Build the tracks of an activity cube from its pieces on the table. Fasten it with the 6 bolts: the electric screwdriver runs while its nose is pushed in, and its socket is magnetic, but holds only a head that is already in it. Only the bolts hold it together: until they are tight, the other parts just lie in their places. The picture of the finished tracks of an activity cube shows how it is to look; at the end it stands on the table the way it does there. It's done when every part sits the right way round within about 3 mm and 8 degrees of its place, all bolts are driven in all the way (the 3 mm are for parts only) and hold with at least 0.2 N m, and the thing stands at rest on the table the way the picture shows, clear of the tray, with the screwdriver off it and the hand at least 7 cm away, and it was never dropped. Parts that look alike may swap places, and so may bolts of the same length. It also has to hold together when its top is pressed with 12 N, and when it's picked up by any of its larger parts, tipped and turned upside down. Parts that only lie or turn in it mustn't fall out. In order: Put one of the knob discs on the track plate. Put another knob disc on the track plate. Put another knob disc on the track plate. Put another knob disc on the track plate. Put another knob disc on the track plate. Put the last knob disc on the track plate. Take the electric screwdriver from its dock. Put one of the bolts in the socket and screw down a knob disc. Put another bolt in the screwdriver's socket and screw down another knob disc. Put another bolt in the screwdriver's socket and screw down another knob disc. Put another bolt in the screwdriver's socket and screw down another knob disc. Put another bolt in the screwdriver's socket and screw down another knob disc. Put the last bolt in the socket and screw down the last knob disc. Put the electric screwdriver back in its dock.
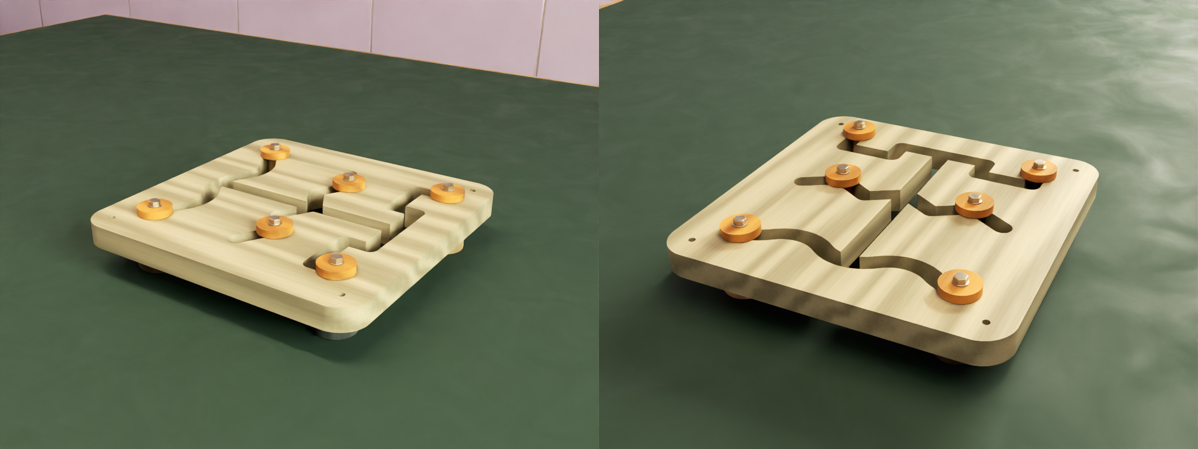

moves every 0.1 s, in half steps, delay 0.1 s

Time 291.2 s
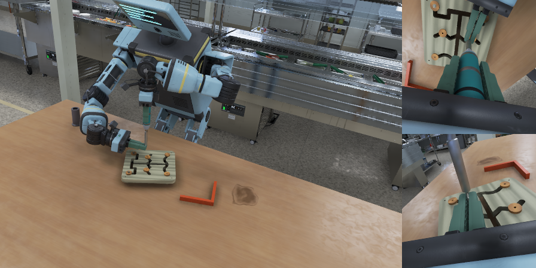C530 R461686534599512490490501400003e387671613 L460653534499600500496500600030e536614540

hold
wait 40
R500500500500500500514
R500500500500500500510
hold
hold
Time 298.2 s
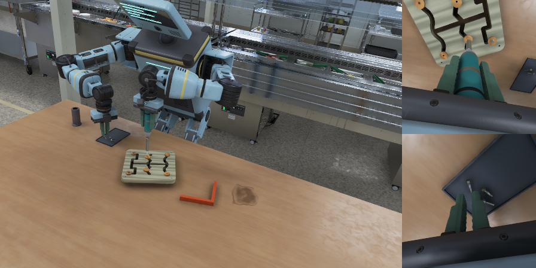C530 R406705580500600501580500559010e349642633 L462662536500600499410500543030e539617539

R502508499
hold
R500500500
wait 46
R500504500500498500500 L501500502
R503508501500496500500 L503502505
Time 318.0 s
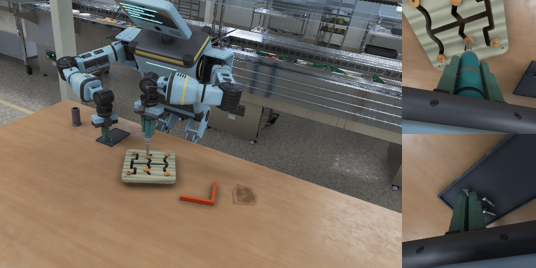C530 R406707580500600501579500562003e349643633 L462670537500600499410500543030e540621539

R502434499502522499500
R503430491512542504500 L503510501
R507442478528564513500
R517464467543574515500
R529484460550572510500e572486417 L503512498
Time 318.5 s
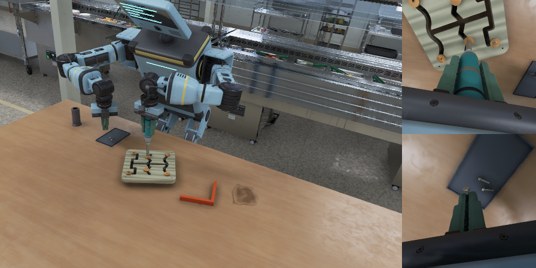C530 R408692576497598520598499521003e356637622 L462670537499600499410500543030e540621539

R537494454550574503500e574484423
R542498447546578497500 L502510499
R543498438537586490500
R544500433526590488500
R544502428518590488500 L503510501
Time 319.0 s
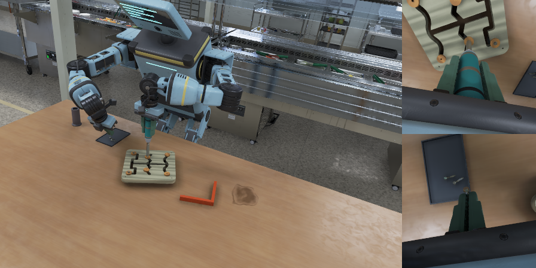C530 R419691562530582548584500446003e373639607 L462670537499600499410500543030e540621539

R546502424515592486500
R547502422513592480500
R545502418510592472500 L500512500
R550504419508586468500
R562502424503578467500
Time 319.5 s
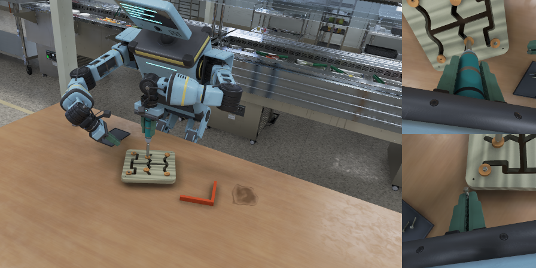C530 R432692541574566513517501401003e375648609 L462670537500600499410500543030e540621539

R569506441498558475500 L501508502
R565514467497528488500
R546524487498508497500
R521534496
R502532499 L500510500
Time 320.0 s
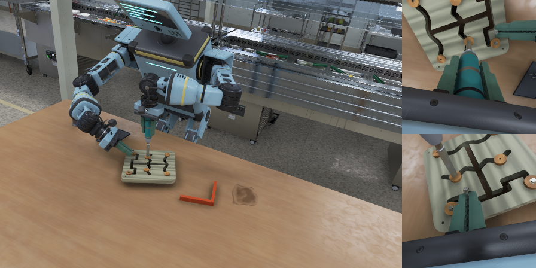C530 R446697533582556492490501400003e378656610 L462670537499600499410500543030e540621539

R498524501
R500512500
R500506500 L502510499
L502512499
hold
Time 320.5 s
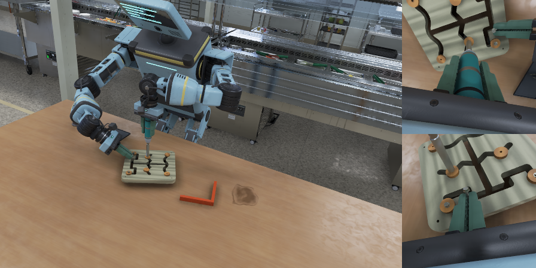C530 R446699533583556492490500400003e379657610 L462671537500600499410500543030e539622539

hold
hold
L500510500
hold
L500512500
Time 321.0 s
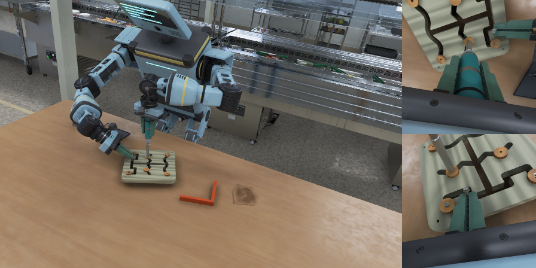C530 R446699533583556492490500400003e379657610 L462671537500600499410500543030e539622539

hold
hold
hold
hold
L503510501
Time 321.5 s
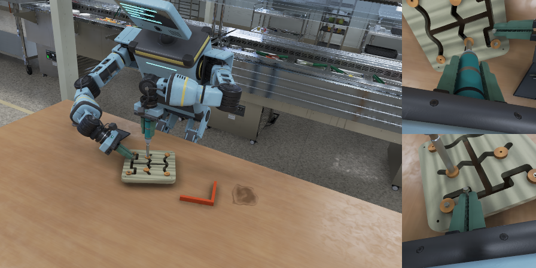C530 R446699533583556492490500400003e379657610 L462671537500600499410500543030e539622539

hold
hold
L500510500
hold
hold
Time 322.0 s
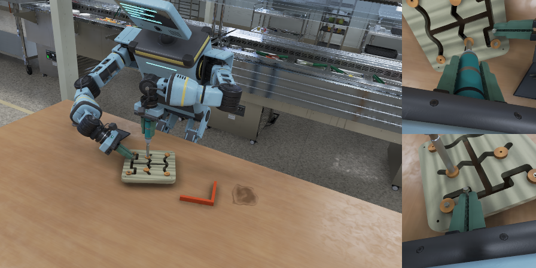C530 R446699533583556492490500400003e379657610 L462671537500600499410500543030e539622539

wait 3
L501508502
L501500502
L501490502
L501474502
L498450501e497470502
L496424501
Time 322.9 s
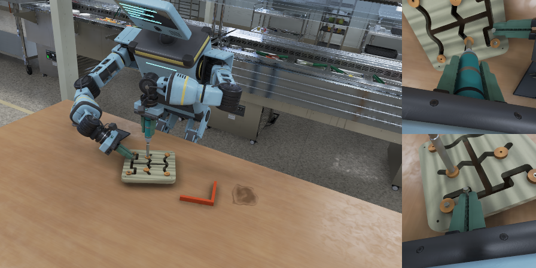C530 R446699533583556492490500400003e379657610 L462667537500600499410500543030e539619539

R501504502 L495414496
R501494502 L494422487
R507478503499500496500 L491438479
R524454504497500478500 L489468476
R543446503496500462500 L490492478
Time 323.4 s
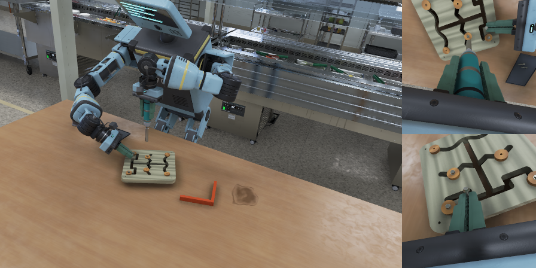C530 R448696533584553492490500400003e379657611 L460648534500600499410500543030e535610540

R558456505495500448500 L496502486
R559470507496500446500
R541482504497500459500
R523488502498500475500
R510494501498500487500
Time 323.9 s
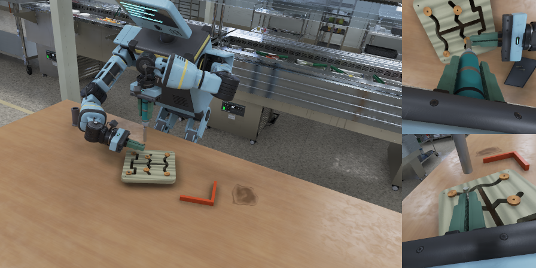C530 R460686535598515491491501400003e387668613 L460648532500600499410500543030e535611540

hold
hold
hold
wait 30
L499500503
L502506506
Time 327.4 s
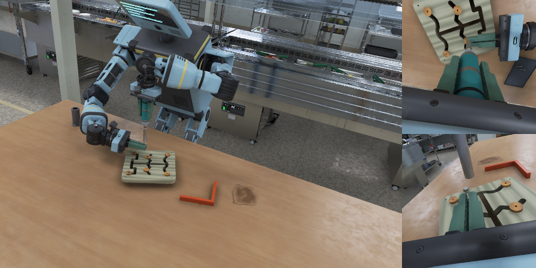C530 R461686535599512491491501400003e387669613 L460648532500600499410500543030e535611540

L504510509
L504512509
L502510506
L501508504
L499506503e503496501
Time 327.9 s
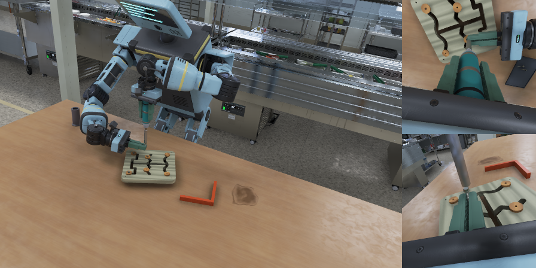C530 R461686535599512491491501400003e388669613 L460651534500600499410500543030e536612540

L499506503
L498504501500506500500
L500502500500518500500
L500502500500536500500
L500502500500556500500
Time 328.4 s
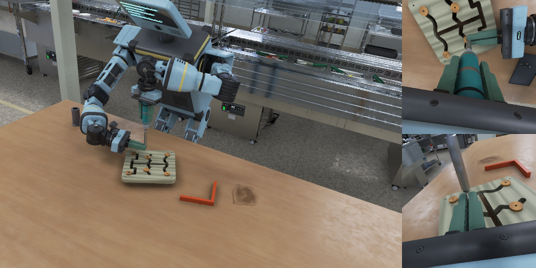C530 R461686535599512491490501400003e387669613 L460652534500600499417500556030e536612540

L500502500500572500500
L500502500500578500500
L500502500500578500500e500502500
Re493504500 L500502500500578500500
L501502502500578500500e500504500
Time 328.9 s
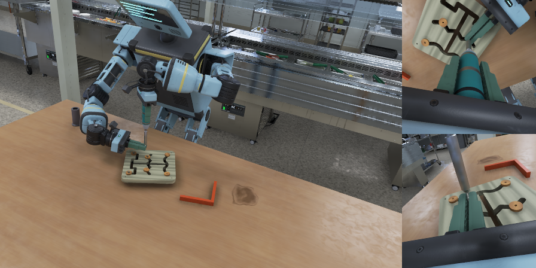C530 R461686535599512491490501400003e387669613 L460652534499600500473500596030e536614540

Re496504501 L501504502500576500500
L501498502498566501500e503498501
Re497510502 L502510503500548500500
L500498500500526500500
R501500502 L501508502502502499500
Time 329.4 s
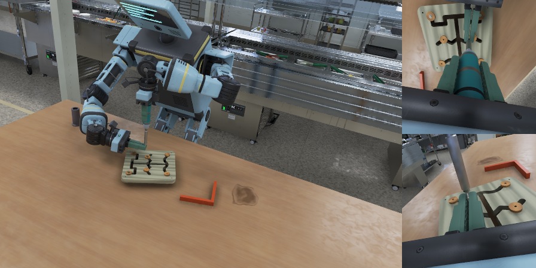C530 R461687535599512491491501400003e387670613 L460653535499600500524500597030e536616539

L500500500500482500500
L500502500500466500500
L500504500502460499500e500494500
Re500502500 L498504501502468499500
L498504501500480500500
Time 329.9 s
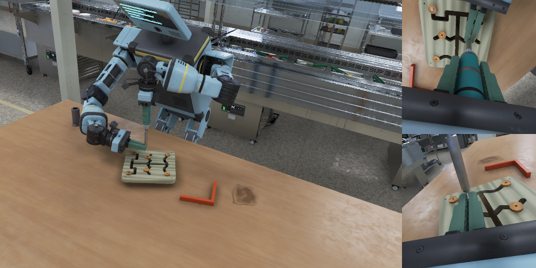C530 R461687535599512491491501400003e386670613 L460653535499600500500500600030e536614540

hold
hold
hold
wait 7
L500500500500498500500
L500494500
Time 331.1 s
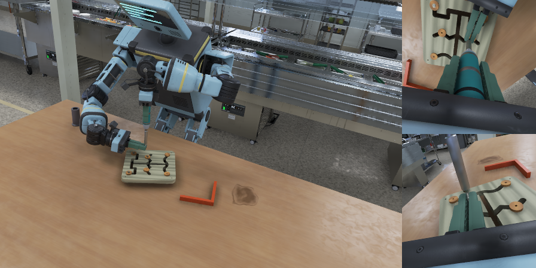C530 R461686535599512491491501400003e387670613 L460652535499600500496500600030e536613540

L500488500500488500500
L499488498500468500500
L499488496500450500500
L499490496500438500500
L499492496500432500500
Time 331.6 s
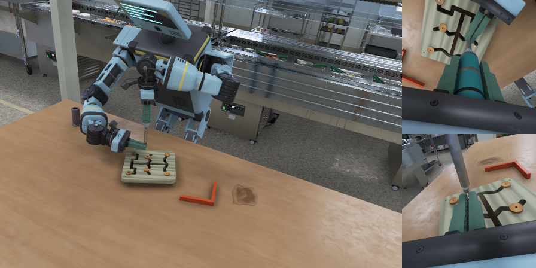C530 R461686535599512491491501400003e387670613 L460650534500600500469500595030e535612540

L499494496500430500500
L498494494500432500500
R500502500 L498494494500434500500
L499494496500442500500e501490502
L501496497500458500500
